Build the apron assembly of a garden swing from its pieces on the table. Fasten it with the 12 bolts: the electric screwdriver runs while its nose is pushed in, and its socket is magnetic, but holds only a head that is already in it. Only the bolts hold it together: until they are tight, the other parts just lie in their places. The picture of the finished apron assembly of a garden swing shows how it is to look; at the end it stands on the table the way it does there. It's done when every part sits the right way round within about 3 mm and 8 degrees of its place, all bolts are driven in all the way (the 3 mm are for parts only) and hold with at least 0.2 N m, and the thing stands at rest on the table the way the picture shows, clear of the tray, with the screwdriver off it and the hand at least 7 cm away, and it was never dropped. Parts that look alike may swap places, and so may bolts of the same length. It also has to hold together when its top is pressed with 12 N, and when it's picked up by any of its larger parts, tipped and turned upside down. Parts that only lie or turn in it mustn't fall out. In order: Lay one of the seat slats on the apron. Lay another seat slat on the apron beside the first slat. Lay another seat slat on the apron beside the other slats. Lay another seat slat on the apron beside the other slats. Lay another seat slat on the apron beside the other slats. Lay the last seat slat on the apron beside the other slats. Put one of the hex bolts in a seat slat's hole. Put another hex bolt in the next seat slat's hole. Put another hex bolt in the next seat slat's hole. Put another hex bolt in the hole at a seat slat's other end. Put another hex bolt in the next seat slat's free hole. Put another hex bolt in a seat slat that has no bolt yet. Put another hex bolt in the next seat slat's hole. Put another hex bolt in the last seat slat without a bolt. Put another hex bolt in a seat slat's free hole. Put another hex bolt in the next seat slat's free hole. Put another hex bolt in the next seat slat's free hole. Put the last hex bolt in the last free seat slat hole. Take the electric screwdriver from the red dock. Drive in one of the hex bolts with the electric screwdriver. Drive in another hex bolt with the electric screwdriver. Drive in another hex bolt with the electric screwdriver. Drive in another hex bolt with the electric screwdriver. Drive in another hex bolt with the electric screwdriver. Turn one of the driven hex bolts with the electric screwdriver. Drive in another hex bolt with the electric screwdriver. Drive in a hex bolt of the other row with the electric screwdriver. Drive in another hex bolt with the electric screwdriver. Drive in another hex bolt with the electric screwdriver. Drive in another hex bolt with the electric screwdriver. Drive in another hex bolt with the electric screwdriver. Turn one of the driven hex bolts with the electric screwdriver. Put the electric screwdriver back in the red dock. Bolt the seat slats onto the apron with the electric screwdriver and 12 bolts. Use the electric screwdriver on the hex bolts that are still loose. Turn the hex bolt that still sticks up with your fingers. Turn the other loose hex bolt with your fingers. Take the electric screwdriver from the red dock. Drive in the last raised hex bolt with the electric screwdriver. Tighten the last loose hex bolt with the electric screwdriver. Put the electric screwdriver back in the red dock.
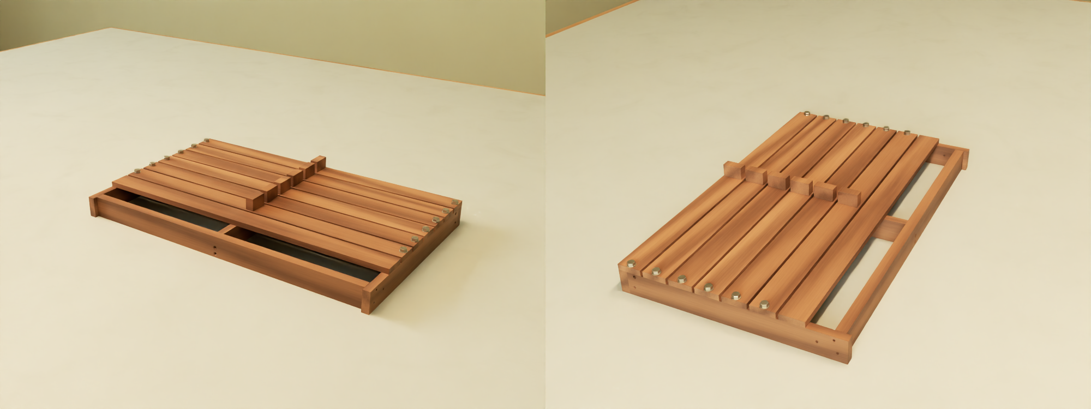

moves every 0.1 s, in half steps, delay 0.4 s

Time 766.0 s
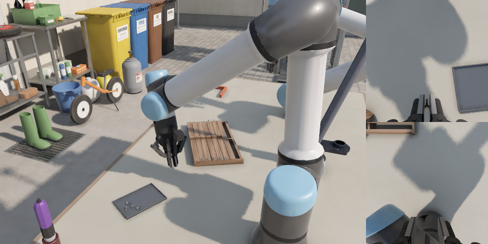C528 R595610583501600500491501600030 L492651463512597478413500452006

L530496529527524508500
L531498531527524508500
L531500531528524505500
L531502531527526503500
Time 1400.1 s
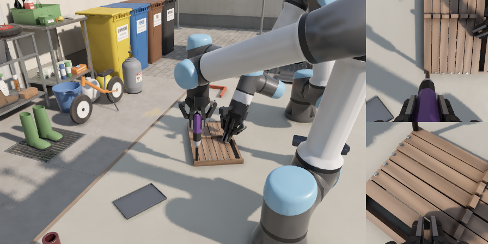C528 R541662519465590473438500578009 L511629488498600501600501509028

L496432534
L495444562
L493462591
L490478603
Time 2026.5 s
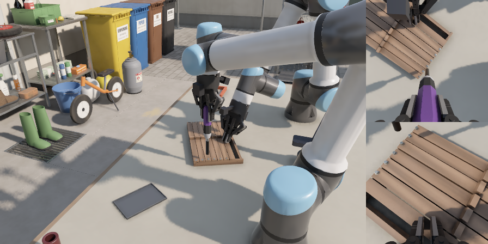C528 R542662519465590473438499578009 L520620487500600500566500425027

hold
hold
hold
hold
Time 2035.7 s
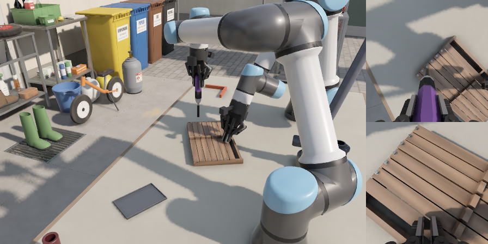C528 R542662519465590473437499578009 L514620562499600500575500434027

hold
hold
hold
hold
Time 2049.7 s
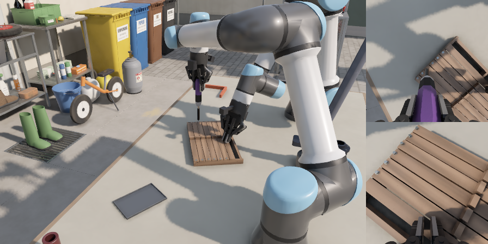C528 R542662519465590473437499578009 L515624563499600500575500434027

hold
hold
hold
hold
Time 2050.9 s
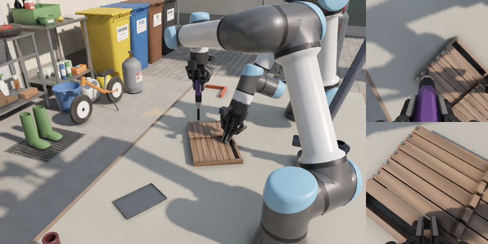C528 R542662519465590473437499578009 L515624563499600500575500434027

L500504500
hold
hold
hold
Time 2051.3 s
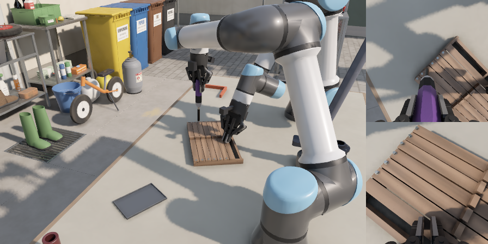C528 R542662519465590473437499578009 L515625563499600500575501434027

L501502502
L502502504
hold
hold
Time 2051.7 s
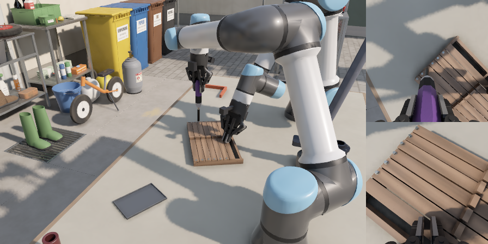C528 R542662519465590473437499578009 L515625563499600500575501434027

hold
hold
hold
hold
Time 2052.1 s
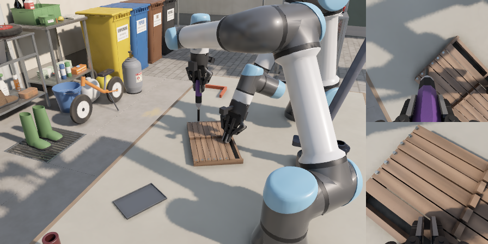C528 R542662519465590473437499578009 L515625563498600499575500434027

hold
hold
hold
hold
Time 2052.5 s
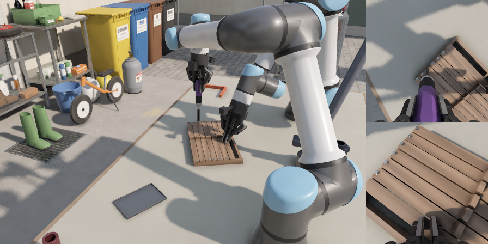C528 R542662519465590473437499578009 L515625563498600499575500434027

hold
hold
hold
hold
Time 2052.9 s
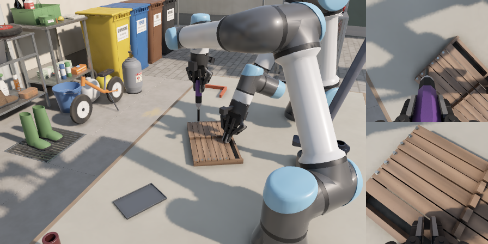C528 R542662519465590473437499578009 L515625563498600499575500434027

hold
hold
hold
hold
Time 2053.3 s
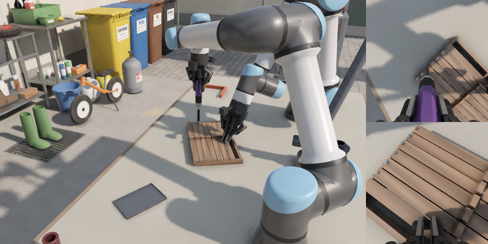C528 R542662519465590473437499578009 L515625563498600499575500434027

hold
hold
hold
hold
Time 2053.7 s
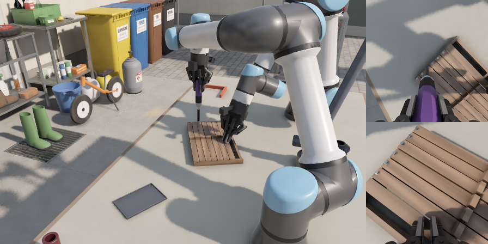C528 R542662519465590473437499578009 L515625563498600499575500434027

hold
hold
hold
hold
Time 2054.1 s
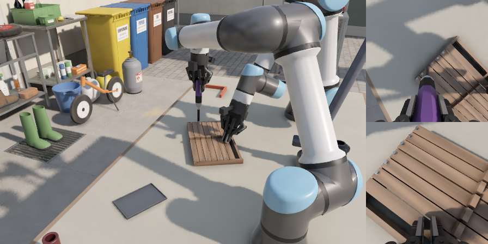C528 R542662519465590473437499578009 L515625563498600499575500434027

hold
hold
hold
hold
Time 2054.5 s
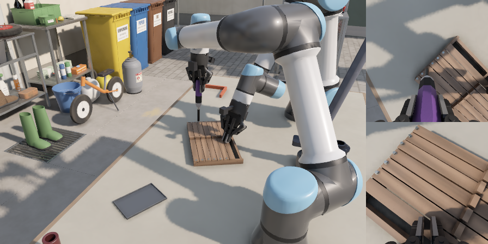C528 R542662519465590473437499578009 L515625563498600499575500434027

hold
hold
hold
hold
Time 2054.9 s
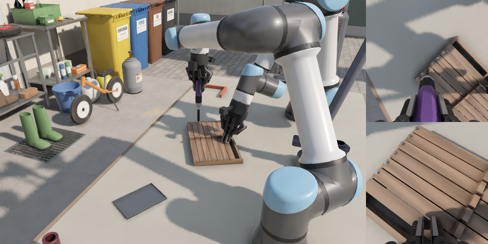C528 R542662519465590473437499578009 L515625563498600499575500434027

hold
hold
hold
hold
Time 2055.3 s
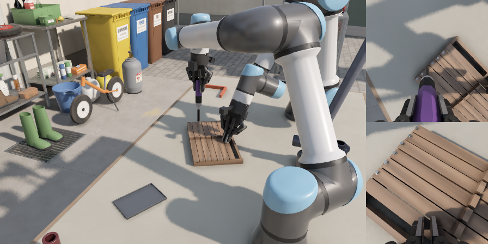C528 R542662519465590473437499578009 L515625563498600499575500434027

hold
hold
hold
hold
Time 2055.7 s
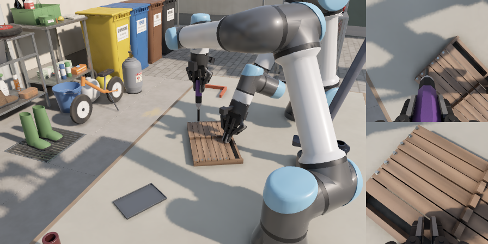C528 R542662519465590473437499578009 L515625563498600499575500434027

hold
hold
hold
hold
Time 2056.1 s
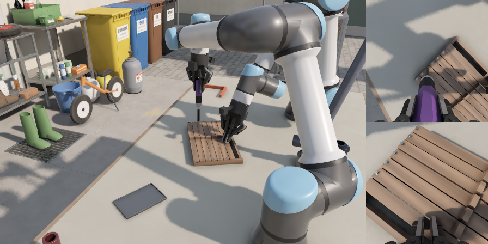C528 R542662519465590473437499578009 L515625563498600499575500434027

hold
hold
hold
hold
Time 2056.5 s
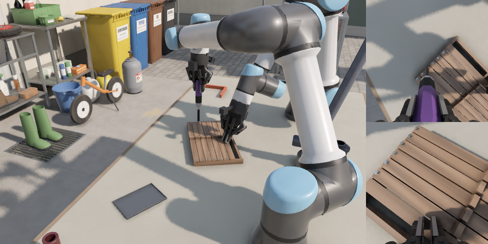C528 R542662519465590473437499578009 L515625563498600499575500434027

hold
hold
hold
hold
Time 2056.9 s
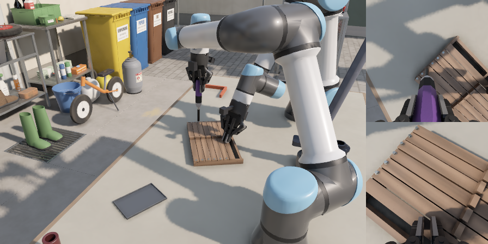C528 R542662519465590473437499578009 L515625563498600499575500434027

hold
hold
hold
hold
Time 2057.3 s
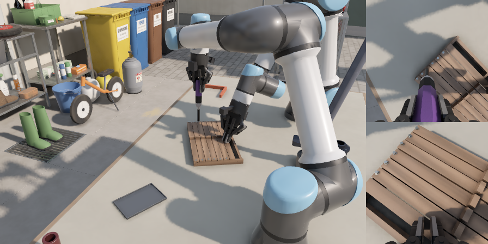C528 R542662519465590473437499578009 L515625563498600499575500434027

hold
hold
hold
hold
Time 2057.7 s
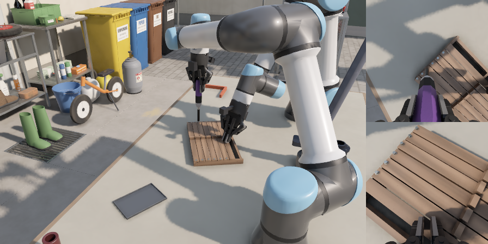C528 R542662519465590473437499578009 L515625563498600499575500434027

hold
hold
hold
hold
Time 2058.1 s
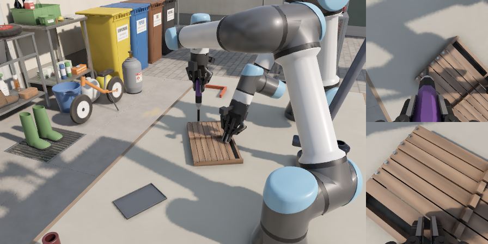C528 R542662519465590473437499578009 L515625563498600499575500434027

hold
hold
hold
hold
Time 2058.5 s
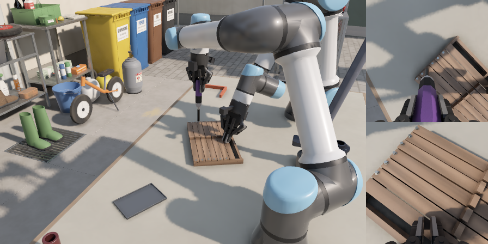C528 R542662519465590473437499578009 L515625563498600499575500434027

L503502501
hold
hold
L503504501
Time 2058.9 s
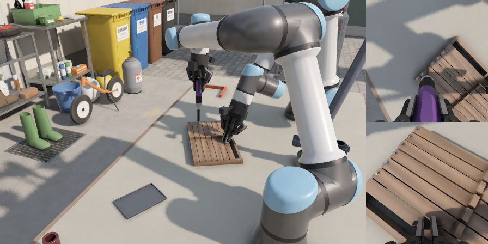C528 R542662519465590473437499578009 L515625563498600499575500434027

hold
hold
L501502502
hold
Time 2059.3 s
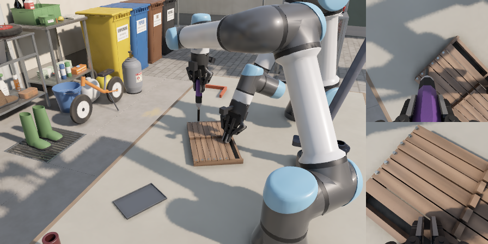C528 R542662519465590473437499578009 L515625563498600499575501434027

hold
hold
hold
hold
